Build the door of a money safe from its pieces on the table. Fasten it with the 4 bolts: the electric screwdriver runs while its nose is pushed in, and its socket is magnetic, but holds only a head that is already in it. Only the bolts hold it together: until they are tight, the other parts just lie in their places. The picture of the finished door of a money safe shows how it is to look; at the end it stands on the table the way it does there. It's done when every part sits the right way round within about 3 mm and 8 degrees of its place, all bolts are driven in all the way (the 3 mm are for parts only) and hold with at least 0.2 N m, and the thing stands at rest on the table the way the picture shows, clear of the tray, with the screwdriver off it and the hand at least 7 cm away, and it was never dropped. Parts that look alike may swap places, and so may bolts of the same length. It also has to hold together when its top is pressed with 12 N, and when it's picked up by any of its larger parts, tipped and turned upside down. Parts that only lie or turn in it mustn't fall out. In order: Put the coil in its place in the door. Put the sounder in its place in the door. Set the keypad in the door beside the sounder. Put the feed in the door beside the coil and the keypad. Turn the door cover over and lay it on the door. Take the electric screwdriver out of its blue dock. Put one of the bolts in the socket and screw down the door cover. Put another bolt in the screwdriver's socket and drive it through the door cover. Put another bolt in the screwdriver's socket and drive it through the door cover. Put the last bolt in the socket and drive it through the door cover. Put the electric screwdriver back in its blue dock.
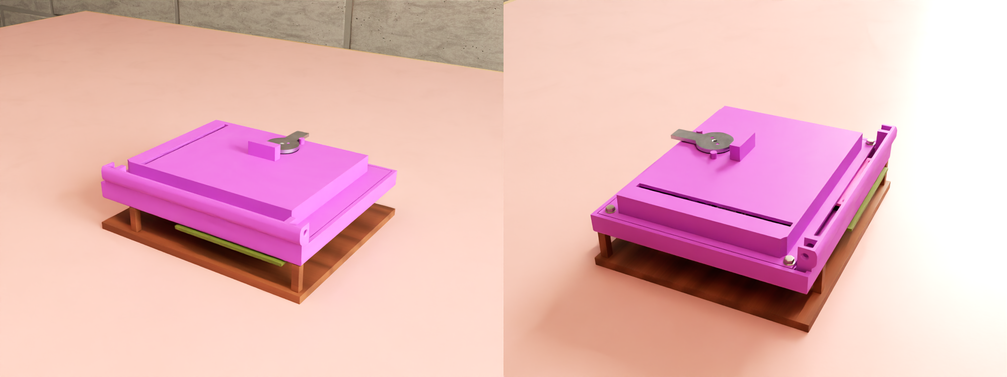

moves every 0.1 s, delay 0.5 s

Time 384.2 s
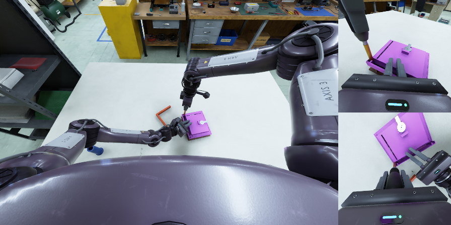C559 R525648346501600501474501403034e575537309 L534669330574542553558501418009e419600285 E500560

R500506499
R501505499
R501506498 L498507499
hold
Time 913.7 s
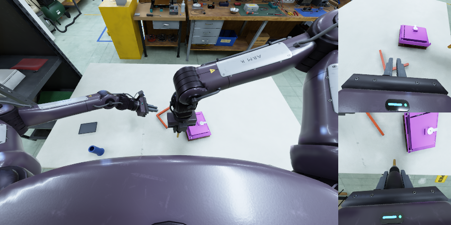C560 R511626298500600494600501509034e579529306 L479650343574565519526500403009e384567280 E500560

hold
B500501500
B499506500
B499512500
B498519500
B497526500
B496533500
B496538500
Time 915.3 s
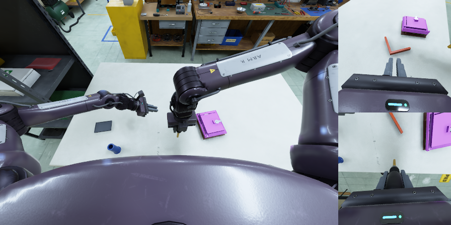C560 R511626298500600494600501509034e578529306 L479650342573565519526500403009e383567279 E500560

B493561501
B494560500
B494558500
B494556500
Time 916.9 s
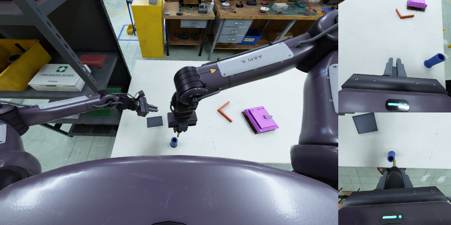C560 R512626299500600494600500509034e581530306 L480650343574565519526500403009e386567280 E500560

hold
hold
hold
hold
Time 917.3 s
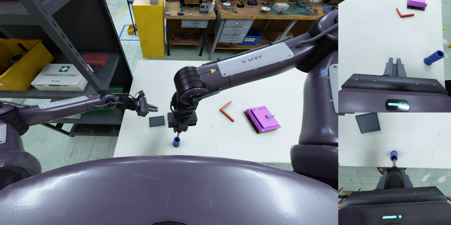C560 R511626299500600494600501509034e580530306 L480650343573565519526500403009e384567280 E500560

hold
hold
hold
hold
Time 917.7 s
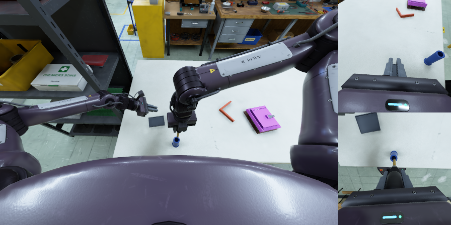C560 R511626299500600494600501509034e579530306 L479650343573565519526500403009e384567280 E500560

hold
hold
hold
hold
hold
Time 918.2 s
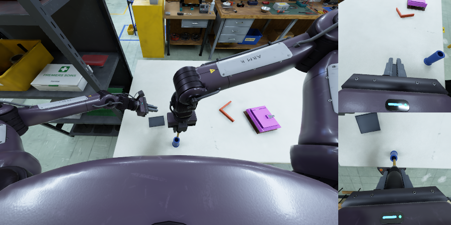C560 R511626299500600494600501509034e579530306 L479650343573565519526500403009e384567280 E500560

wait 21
R501500499
R500501498
R500503498
R500506498500499500500
R500508497
R499509497
R500509497500499500500
R500510497
R500511498
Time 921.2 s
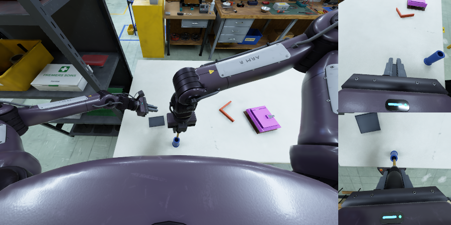C560 R511627298500600494600501509034e578531307 L479650343573565519526500403009e384567280 E500560

R500513499
R501516498
R501519498
R501522498
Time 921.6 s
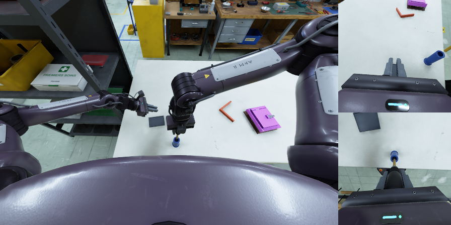C560 R510632297500600493599500511034e577534308 L479650343573565519526500403009e384567280 E500560

R501524499
R501524499
R501522499
R501519499e495509501
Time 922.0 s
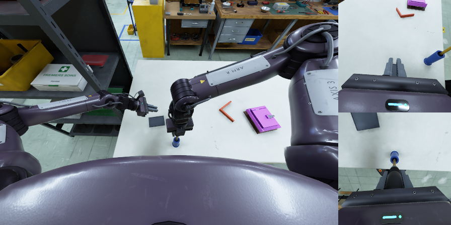C560 R510639297500600493599500511034e575539309 L479650343573565519526500403009e384567280 E500560

R501515499 Le502501502
R501510499e497506501
R501507499
R502506498
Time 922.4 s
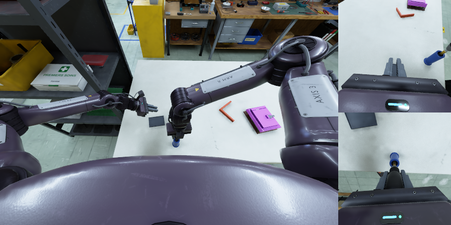C560 R510650297500600493599500511034e573546310 L479650342573565519526500403009e384567280 E500560

R501503500
R501503499
R500502499
R500501499
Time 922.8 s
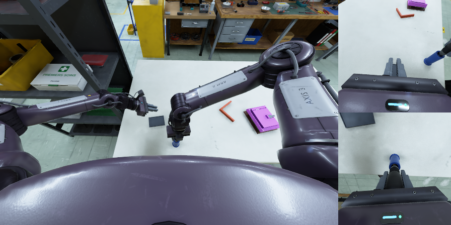C560 R510656297500600493599500511034e571547311 L479649342573565519526500403009e384566279 E500560

R501500499
R501500499
hold
hold
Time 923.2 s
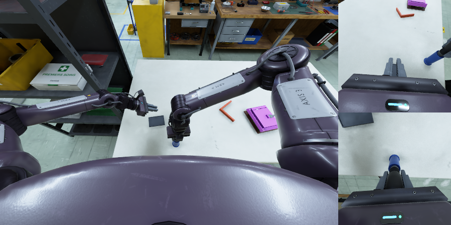C560 R510658297500600493599500511034e571548311 L479649343573565519526500403009e384566279 E500560

hold
hold
hold
hold
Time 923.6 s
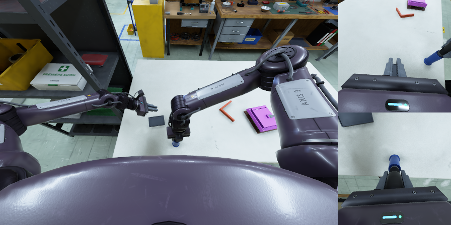C560 R510658297500600493599500511034e571549311 L479649343573565519526500403009e384566279 E500560

hold
R501500500500500500528
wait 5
R501499498
hold
hold
hold
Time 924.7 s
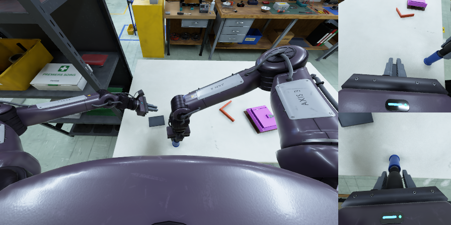C560 R510658298500600493599500511058e571549311 L479649343573565519526500403009e384566280 E500560

hold
R501499499
R500497499
R500490499
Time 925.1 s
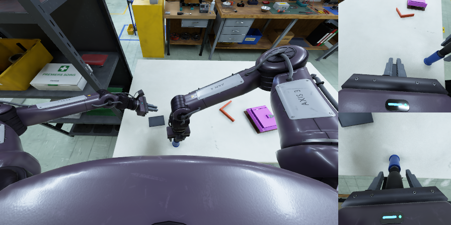C560 R510658297500600493599500511062e571549311 L479649343573565519526500403009e384566279 E500560

R501484499
R501478499
R501473499
R501470499
R501470499
R501472499
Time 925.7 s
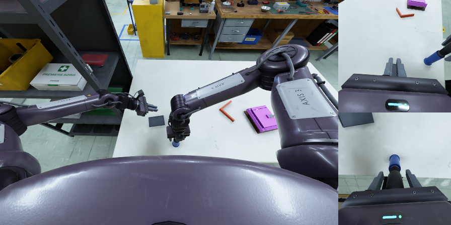C560 R510655297500600493599500511062e572546310 L479649343573565519526500403009e384566279 E500560

R501475499
R501482499
R501489499
R500494499
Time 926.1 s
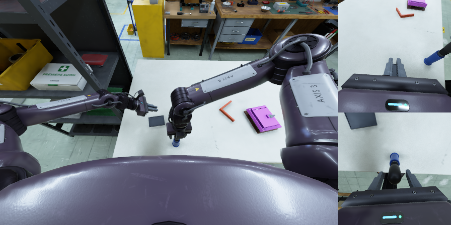C560 R510644297500600493599500511062e575539309 L479649343573565519526500403009e384566279 E500560

hold
hold
hold
hold
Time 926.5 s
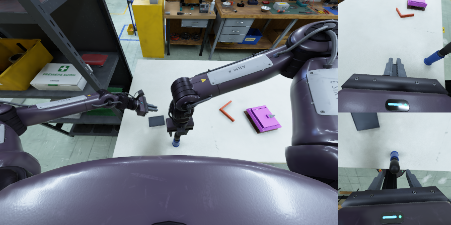C560 R510634298500600493599500511062e576535308 L479649343573565519526500403009e384566280 E500560

hold
hold
hold
hold
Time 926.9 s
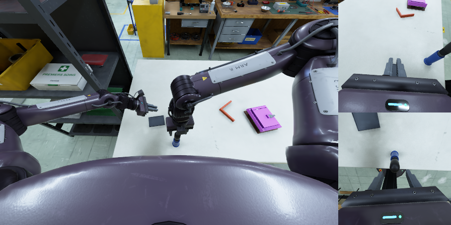C560 R510633298500600493599500511062e576534308 L479649343573565519526500403009e384566279 E500560

hold
hold
hold
hold
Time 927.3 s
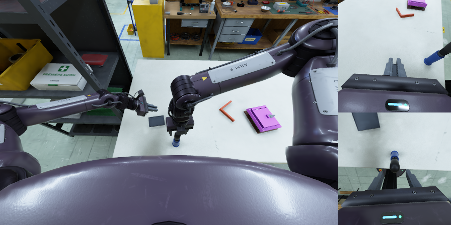C560 R510633298500600493599500511062e576534308 L479649343573565519526500403009e384566280 E500560

hold
hold
hold
hold
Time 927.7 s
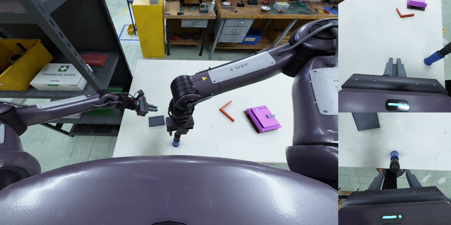C560 R510633298500600493599500511062e576534308 L479649343573565519526500403009e384566279 E500560

done
